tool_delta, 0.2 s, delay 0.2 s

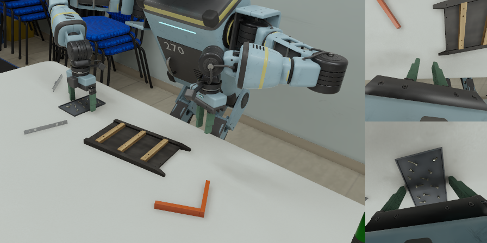R -327 687 1282, 0 100 0, 78 0 -63, 110. L 109 574 976, 0 100 0, -60 0 80, 31. Base. Camera 1461, 4 50 87, 100 -8 0

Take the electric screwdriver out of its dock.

R497500464500500500500 L500500500 B500500500
